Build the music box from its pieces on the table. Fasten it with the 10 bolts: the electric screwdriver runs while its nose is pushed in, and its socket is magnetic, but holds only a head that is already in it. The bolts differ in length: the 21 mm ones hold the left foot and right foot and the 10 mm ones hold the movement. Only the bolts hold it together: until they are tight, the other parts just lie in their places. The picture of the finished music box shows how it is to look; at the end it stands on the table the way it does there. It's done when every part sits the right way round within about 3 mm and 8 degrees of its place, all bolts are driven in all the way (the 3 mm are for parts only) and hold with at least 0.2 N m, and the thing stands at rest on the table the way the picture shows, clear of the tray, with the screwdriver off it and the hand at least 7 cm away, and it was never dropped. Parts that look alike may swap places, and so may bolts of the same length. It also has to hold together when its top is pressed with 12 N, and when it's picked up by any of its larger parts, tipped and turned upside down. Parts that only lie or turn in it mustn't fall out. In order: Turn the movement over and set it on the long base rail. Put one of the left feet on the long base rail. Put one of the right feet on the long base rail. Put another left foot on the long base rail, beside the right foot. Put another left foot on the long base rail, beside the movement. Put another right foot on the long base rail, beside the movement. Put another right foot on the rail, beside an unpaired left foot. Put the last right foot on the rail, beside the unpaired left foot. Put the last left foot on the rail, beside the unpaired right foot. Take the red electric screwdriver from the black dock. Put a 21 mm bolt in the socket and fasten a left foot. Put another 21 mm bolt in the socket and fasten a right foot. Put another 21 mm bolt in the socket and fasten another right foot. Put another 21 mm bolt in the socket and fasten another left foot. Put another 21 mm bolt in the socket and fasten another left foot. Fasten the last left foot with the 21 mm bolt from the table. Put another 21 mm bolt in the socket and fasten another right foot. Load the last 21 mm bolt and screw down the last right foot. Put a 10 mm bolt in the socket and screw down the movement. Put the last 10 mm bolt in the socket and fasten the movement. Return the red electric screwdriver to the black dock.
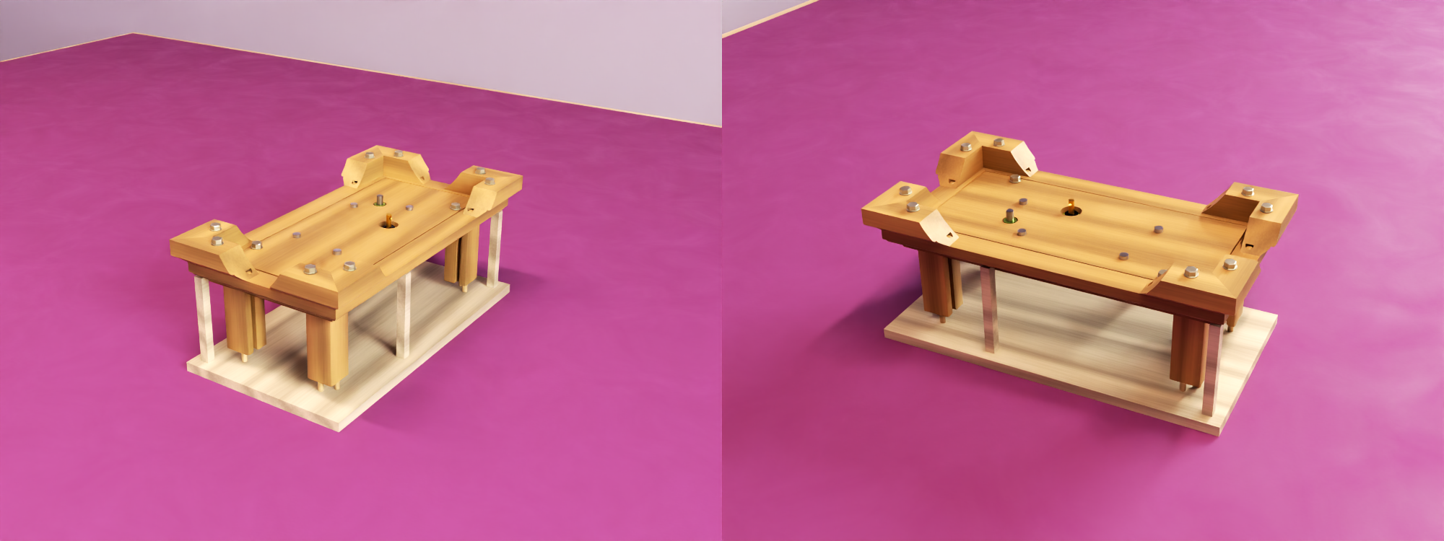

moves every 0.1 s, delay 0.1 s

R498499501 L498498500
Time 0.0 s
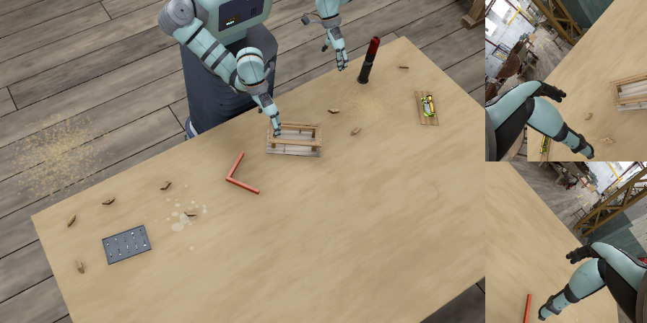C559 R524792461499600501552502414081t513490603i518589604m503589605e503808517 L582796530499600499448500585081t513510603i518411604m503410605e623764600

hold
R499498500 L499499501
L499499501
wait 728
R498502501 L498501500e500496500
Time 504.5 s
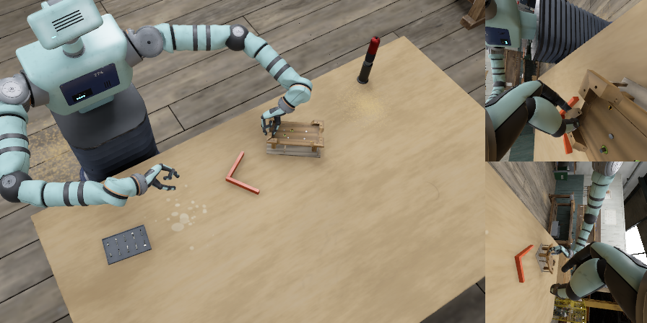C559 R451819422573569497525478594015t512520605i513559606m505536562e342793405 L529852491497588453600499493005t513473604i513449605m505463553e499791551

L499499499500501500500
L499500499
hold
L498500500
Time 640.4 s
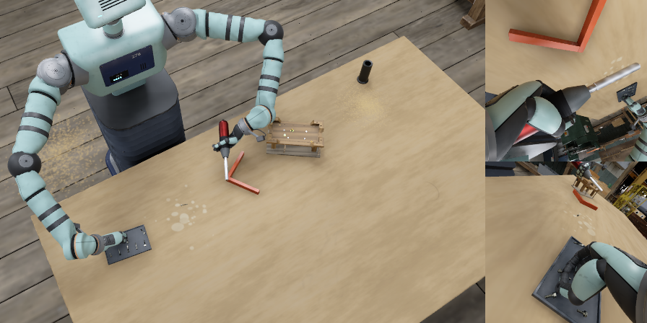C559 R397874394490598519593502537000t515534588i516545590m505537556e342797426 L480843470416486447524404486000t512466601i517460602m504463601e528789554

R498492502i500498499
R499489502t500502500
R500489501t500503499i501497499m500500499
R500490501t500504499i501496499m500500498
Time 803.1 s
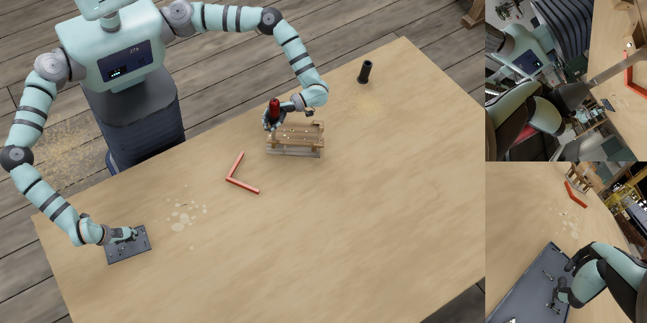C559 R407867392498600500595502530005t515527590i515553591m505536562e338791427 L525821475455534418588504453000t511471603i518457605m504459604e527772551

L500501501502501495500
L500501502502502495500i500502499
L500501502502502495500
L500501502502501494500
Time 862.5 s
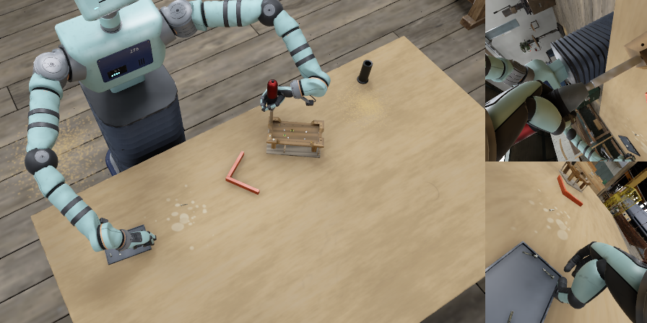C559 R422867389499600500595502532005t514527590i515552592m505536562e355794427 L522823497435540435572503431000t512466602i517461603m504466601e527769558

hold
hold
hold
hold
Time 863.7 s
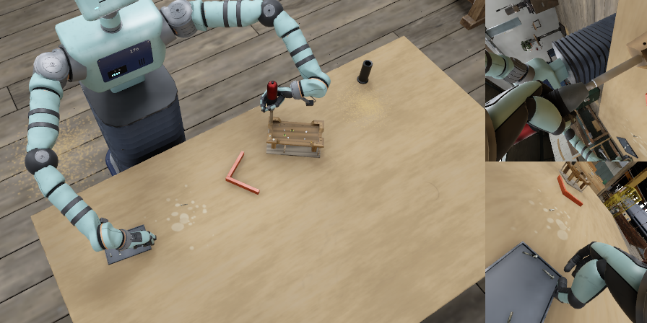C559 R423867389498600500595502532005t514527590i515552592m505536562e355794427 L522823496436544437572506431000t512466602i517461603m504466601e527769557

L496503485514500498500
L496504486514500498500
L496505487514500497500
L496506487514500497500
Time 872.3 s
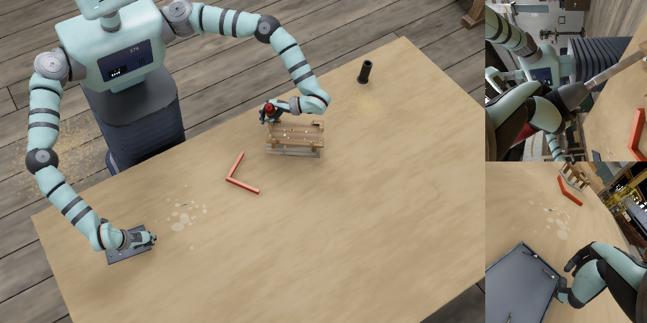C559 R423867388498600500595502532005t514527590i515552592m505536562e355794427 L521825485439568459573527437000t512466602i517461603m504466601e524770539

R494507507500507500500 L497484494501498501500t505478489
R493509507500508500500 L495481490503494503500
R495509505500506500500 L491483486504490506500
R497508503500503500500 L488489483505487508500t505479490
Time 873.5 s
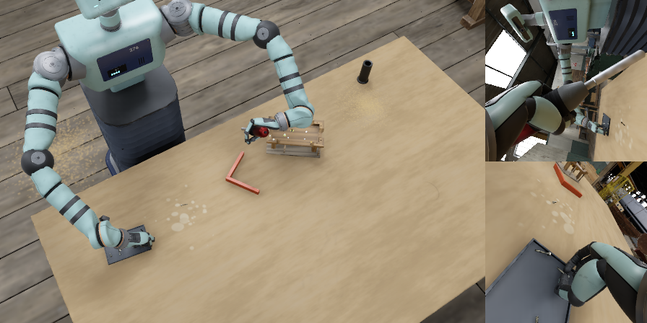C559 R420874391499600500598501521000t515531588i516548590m505536559e351797428 L507826463442560445579559482000t512465601i517461603m504466601e523774536

R493504500t500503500m500500497 L479519475506485508500e496514488
Ri500496499 L478520474506486508500
Rt500503500i500497500m500500497 L476521475506486508500
Rm500501498 L476520475506485508500
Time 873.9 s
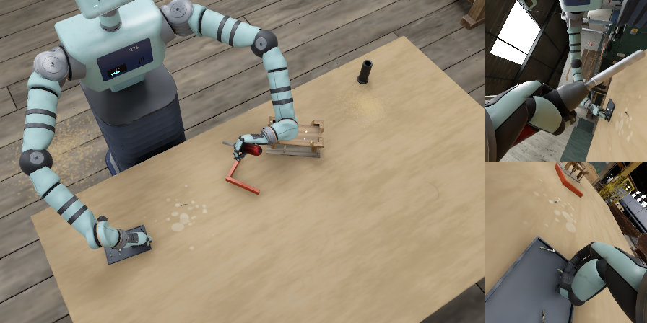C559 R418875391499600500598501521000t515534588i516546589m505536555e350797428 L498836452446558439571570504000t512465601i517461603m504466601e521780531

L476519475506486507500
Rm500501499 L479515478505489506500e492515486
Rt501503499 L485510482504492504500
L491505489502495501500
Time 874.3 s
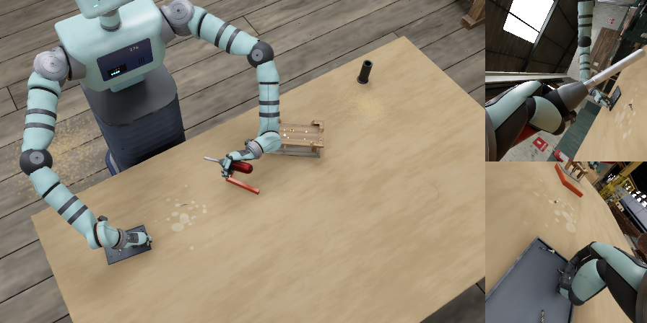C559 R418874391498600500598502521000t515534588i516545589m505537553e350797428 L489845441451557435560577522000t512465601i517461603m504466601e518788526

hold
R498500501
R498498501
R498496501i500496499
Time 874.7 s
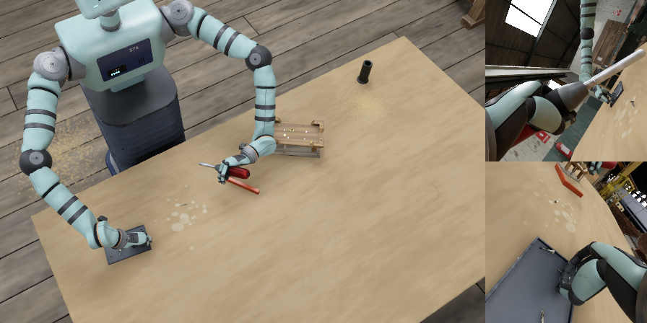C559 R418874391498600500598502521000t515534588i516545590m505538553e350797428 L487847438453558433558577526000t512465601i517461603m504466601e517789525

R499493501t500504499
R499489501t500504498
R499488502t500505498
R499489502i501496498
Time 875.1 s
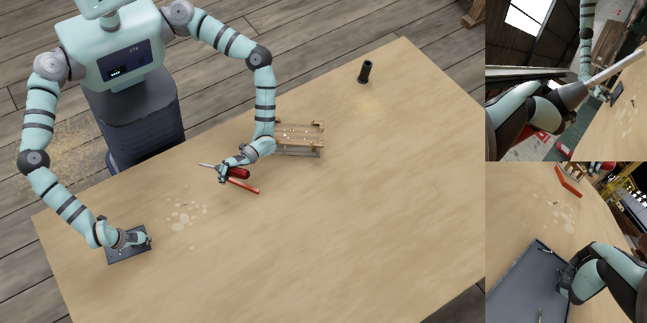C559 R418872391498600500598502521000t515534589i516545590m505538553e348795427 L487847437453558433558577526000t512465601i517461603m504466601e517789525

R499489502 L500498502501500500500
R499491501i501495498
Lt506479490
L499497501
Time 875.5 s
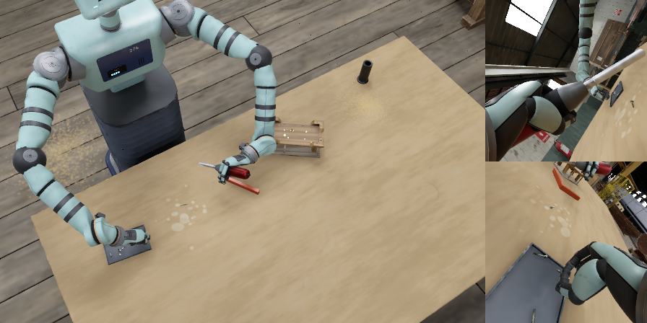C559 R418868391498600500598502521000t515534590i516545591m505538553e347792427 L487847438453558434557577527000t512465601i517461603m504466601e517789525

hold
hold
hold
Li498521486
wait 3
R503496509499499500500
R507492518499497499500
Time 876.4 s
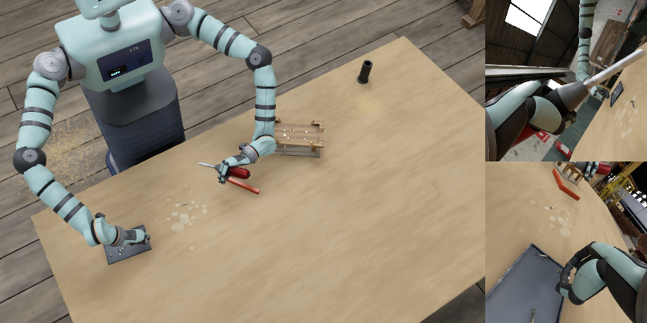C559 R418868391498600500598502522000t515534590i516545591m505538553e347792427 L487847438453558434558577527000t512465602i517461603m504466601e517789525

R512490529499494499500t501505497
R515491538498492498500
R516492545497490498500
R517492549498489498500
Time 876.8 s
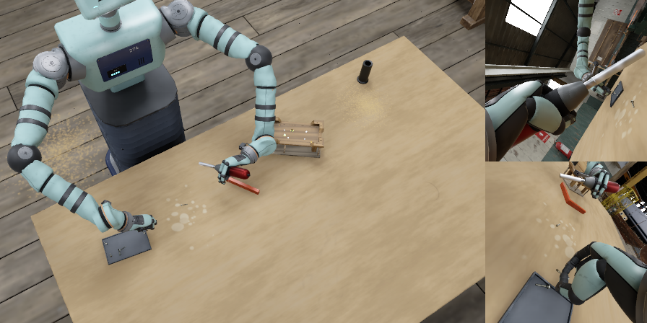C559 R424865405500600497595501531000t515534590i516545591m505538553e345788426 L487847438453558434557577527000t512465602i517461603m504466601e517789525

R517493550498489498500
R518494550498488498500
R518496550498487498500
R518497551497487498500
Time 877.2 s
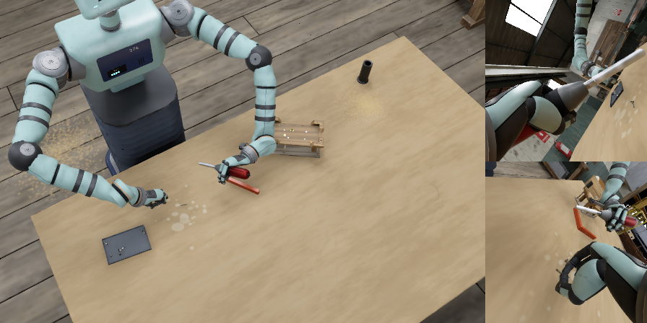C559 R433863426504600493588500548000t515534590i516545591m505538553e348784426 L487847438453558434557577527000t512465602i517461603m504466601e517789525

R517497550497487497500
R517498548497486497500
R518499548497485497500
R519499549497484497500
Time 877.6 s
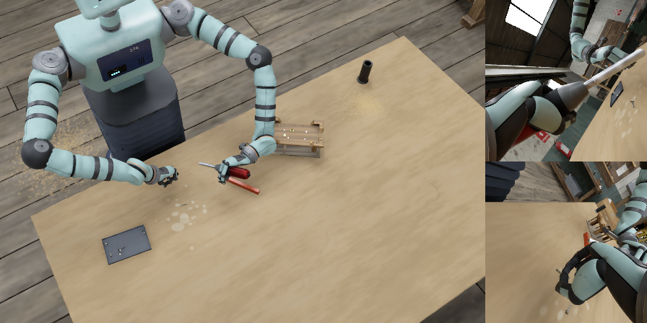C559 R441863447510599489576499565000t515534590i516544591m505538553e358781426 L487847438453558434557577527000t512465602i517461603m504466601e517789525

R521499545497483497500
R524499541496483497500
R524500527496485497500
R522499512497488498500
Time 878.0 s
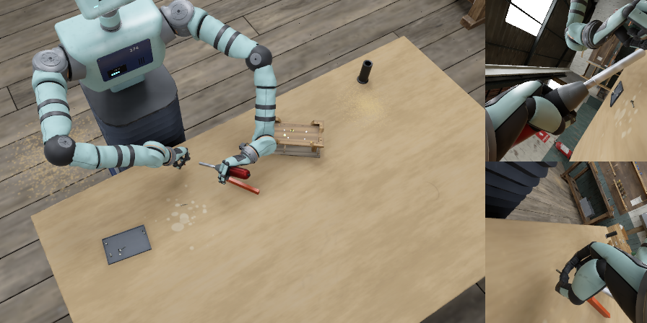C559 R452864465517598487557501582000t515534590i516544591m505538553e373782429 L487847438453558434557577527000t512465602i517461603m504466601e517789525

R518496503499492498500
R513493497
R510492494499499499500 Lt506479491
R509492495
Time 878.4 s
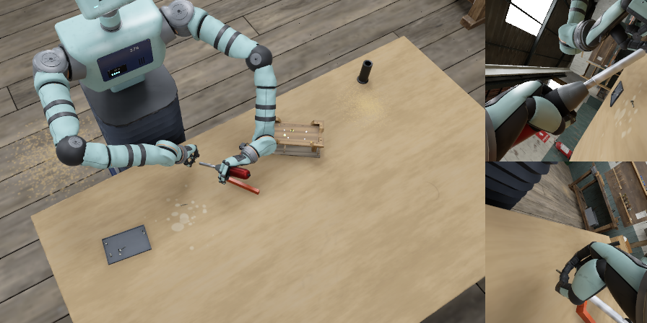C559 R460862465520597487549501587000t515534590i516544591m505538553e379786431 L487847438453558434557577527000t512465602i517461603m504466601e517789525

R505494497
Lt506478490
R499498500
hold
hold
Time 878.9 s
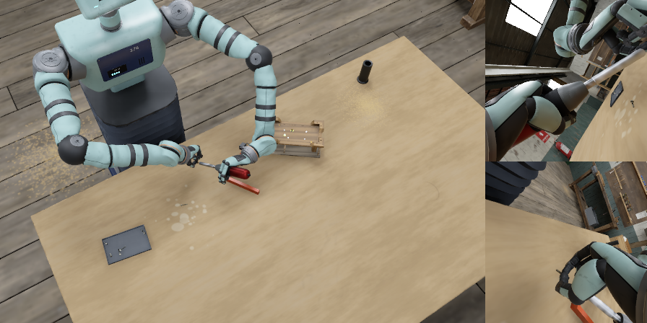C559 R463861464520597487548502587000t515534590i516544591m505538553e381785432 L487847438453558434557577527000t512465602i517461603m504466601e517789525

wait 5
Ri501496498
hold
hold
Ri500496498
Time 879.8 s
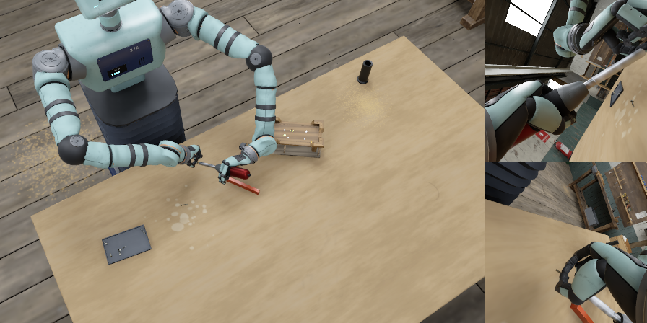C559 R463861464520597487548502587000t515534590i517544591m505538553e381785432 L487847438453558434557577527000t512465602i517461603m504466601e517789525

hold
hold
hold
hold
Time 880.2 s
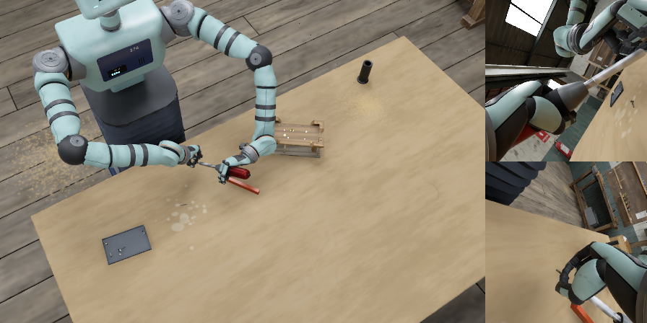C559 R463861464520597487548502587000t515534590i516544591m505538553e381785432 L487847438453558434557577527000t512465602i517461603m504466601e517789525

Rt501506496
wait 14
Lt506478489
R499498501502499499500
R499498500505498497500
R499498499508497495500 Lt506479490
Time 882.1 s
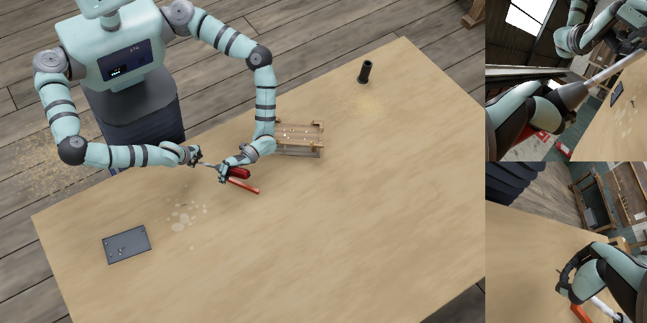C559 R463861464522597489548499588000t515534590i516544591m505538553e381786432 L487847438453558434557577527000t512465602i517461603m504466601e517789525

R499497499510496493500
R498496499511495492500
R498497498511495492500
R499498499510496493500
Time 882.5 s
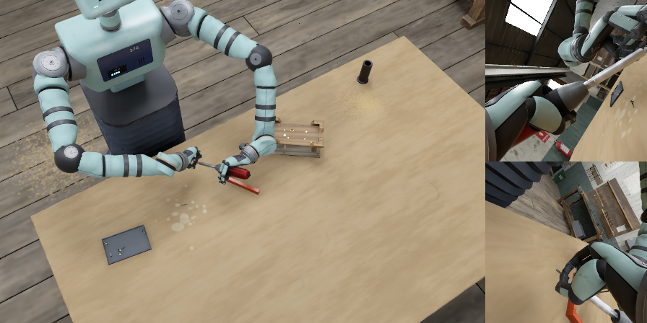C559 R463860464531595505541481589000t515534590i516544591m505538553e375796431 L487847438453558434557577527000t512465602i517461603m504466601e517789525

R499499500508496494500
R499499501505497496500
hold
hold
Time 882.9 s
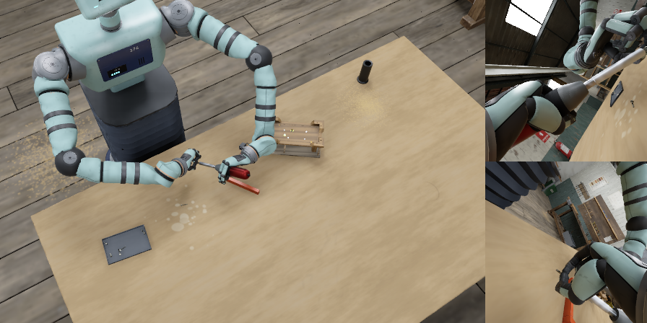C559 R464860463538591517534470589000t515534590i516544591m506538553e372804433 L487847438453558434557577527000t512465602i517461603m504466601e517789525

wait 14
Rt500506496
hold
hold
hold
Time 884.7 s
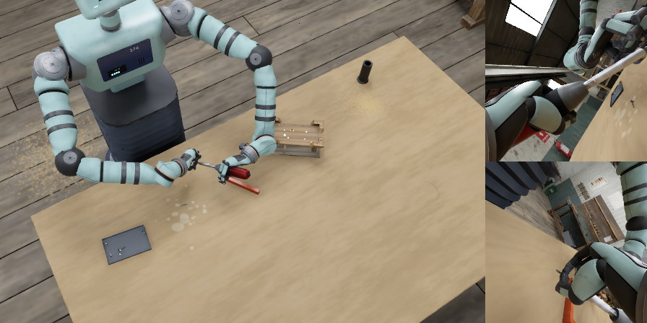C559 R463860463538591516535470589000t515534590i516544591m506538553e372805433 L487847438453558434557577527000t512465602i517461603m504466601e517789525

hold
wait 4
Ri501497498
hold
hold
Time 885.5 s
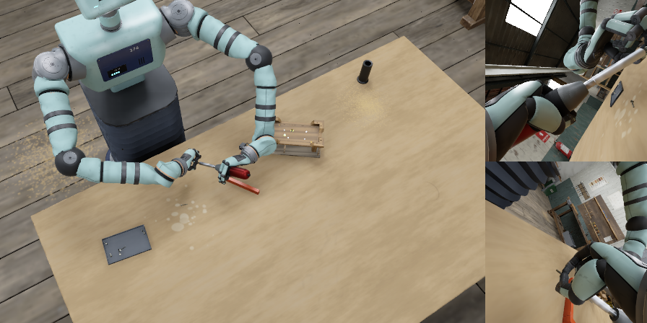C559 R463860463538591516535470589000t515534590i516545591m505538553e372805433 L487847438453558434557577527000t512465602i517461603m504466601e517789525

hold
hold
hold
Rt501505497
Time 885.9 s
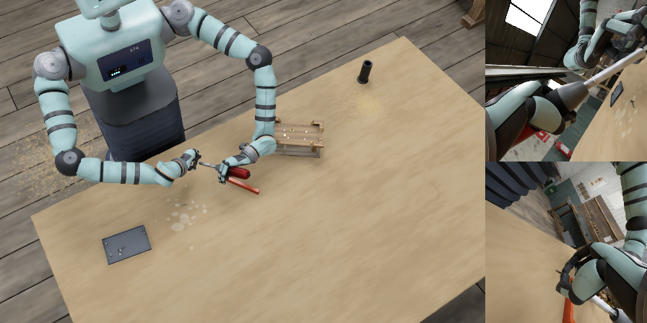C559 R463860463538591516535470589000t515534589i516545591m505538553e372805433 L487847438453558434557577527000t512465602i517461603m504466601e517789525

hold
hold
R500497500
R502497500
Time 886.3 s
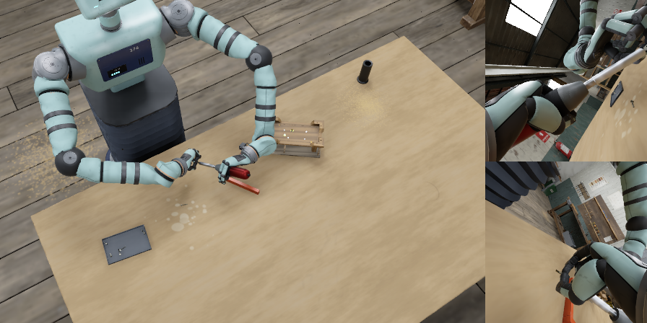C559 R463860463538591516535470589000t515534589i516545591m505538553e372805433 L487847438453558434557577527000t512465602i517461603m504466601e517789525

R502497500
R501497500
R501497500
R501497500
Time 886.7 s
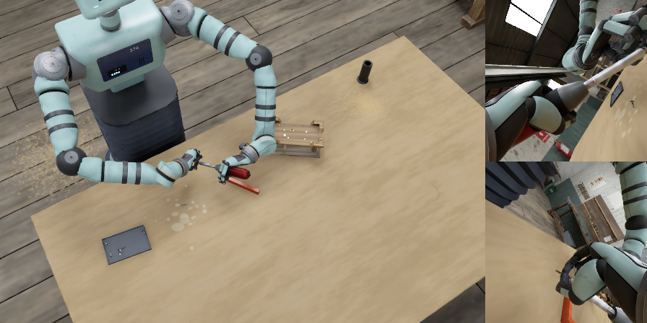C559 R465860463537591517535470589000t515534589i516545591m505538553e373804433 L487847438453558434557577527000t512465602i517461603m504466601e517789525

R501497500
R500497499
R500497500
hold
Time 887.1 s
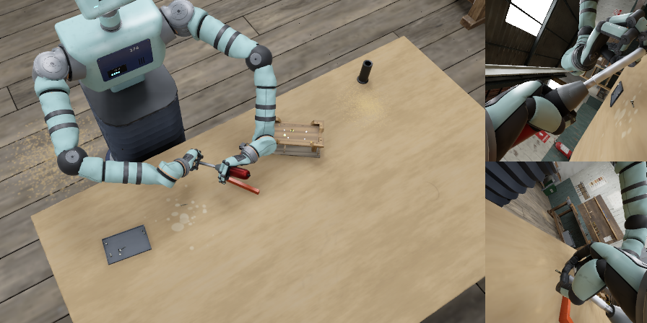C559 R466859462538591516535470589000t515534589i516545591m505538553e374804434 L487847438453558434557577527000t512465602i517461603m504466601e517789525

Rt501505497
hold
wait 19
Ri500496499
hold
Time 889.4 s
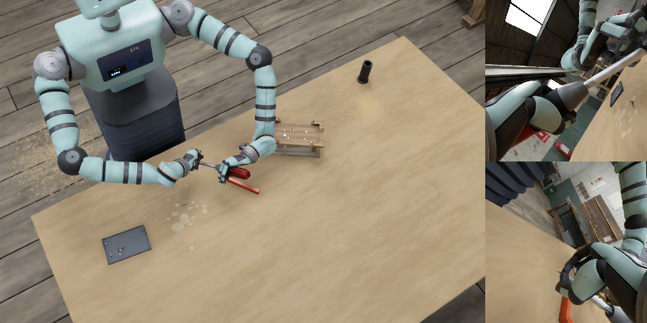C559 R466859463538591516535470589000t515534589i516545591m505538553e374804434 L487847438453558434557577527000t512465602i517461603m504466601e517789525

Rt502506496
hold
hold
hold
Rt501506496
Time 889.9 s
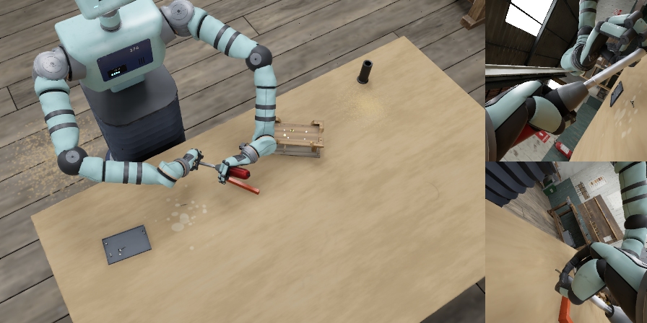C559 R466859463538591516535470589000t516534590i516545591m505538553e374804434 L487847438453558434557577527000t512465602i517461603m504466601e517789525

hold
hold
hold
hold
Lt507479490
hold
hold
hold
hold
hold
hold
hold
hold
hold
hold
hold
hold
Rt500506496
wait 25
Ri501496498 Li498522486
hold
R499499501t500504497i500497498
Rt500501499i500499499
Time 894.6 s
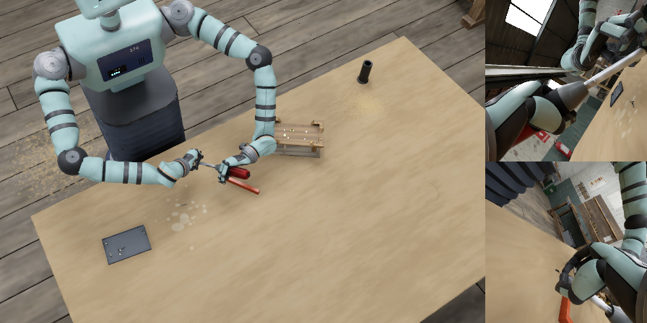C559 R466859463538591516535470589000t516534590i516545591m505538553e374804434 L487847438453558434557577527000t513465602i517460603m504466601e517789525

Rt500499500i500501500
Rt500498500i500502500 Lt506480491
Rt500498500i500503500
Rt500497500i499503500
Rt500495500i499505500m500500502
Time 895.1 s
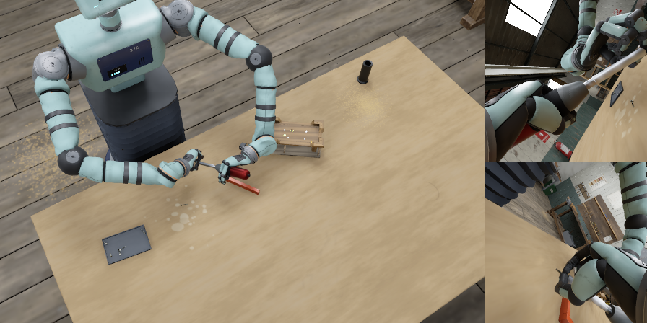C559 R466859463538591516535470589000t515532590i516546591m505538553e374804434 L487847438453558434558577527000t513465602i517460603m504466601e517789525

Ri499505501m500500505
Rt499497501m500498506
Rm500499506
R498497500t499499501m500500505 L500497500
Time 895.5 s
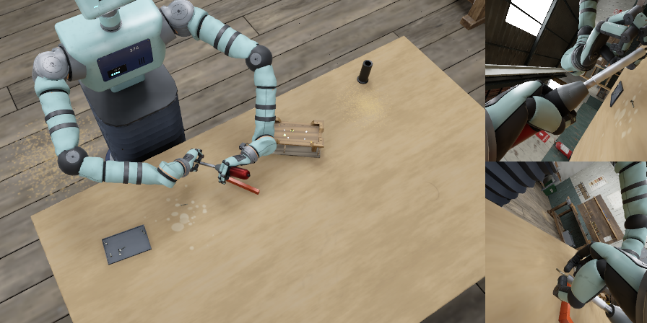C559 R466859463538591516535470589004t515528590i515552592m506537557e374804434 L487847438453558434557577527000t513465602i517460603m504466601e517789525

R495490498t500499500 L505494497
R493484497500501500500 L512489494499500499500
R493481498500505500500 L517485493497501496500
R494480499500510500500 L521481497495503494500
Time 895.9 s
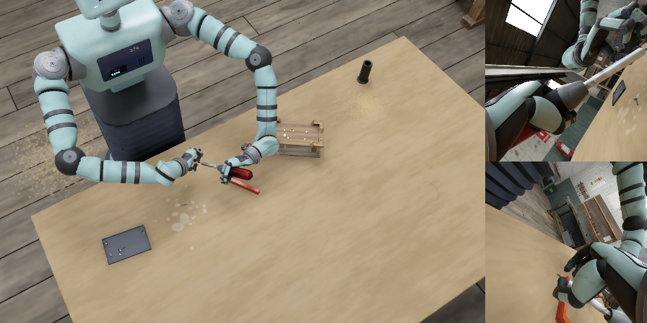C559 R464856462538591516535470589005t515527590i515552592m506537562e372802432 L490845436453558433558577526000t513465602i517460603m504466601e517789524

R496481500500514500500 L523476509492505491500
R497482501500516500500 L523472520490506489500
R498482502500517500500 L522471529489506489500
R500482503500517500500 L521471533489507489500e511480521
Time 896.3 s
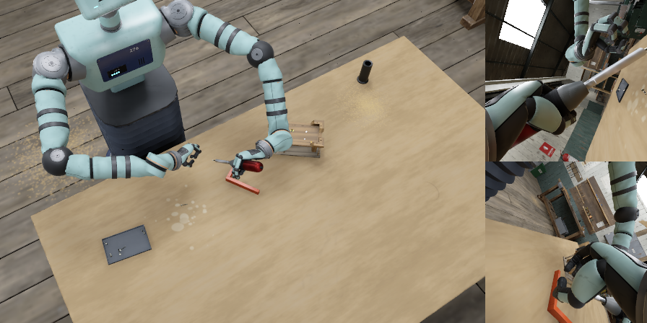C559 R463848461540591508552470580006t515527590i515552592m506537562e366795429 L500836439455555430568572513000t513465602i517460603m504466601e519784527

R500483503501514499500 L521472535489507489500
R499486502501511499500 L520474536490507489500
R499491502 L519473538490507489500
L518473540490507489500
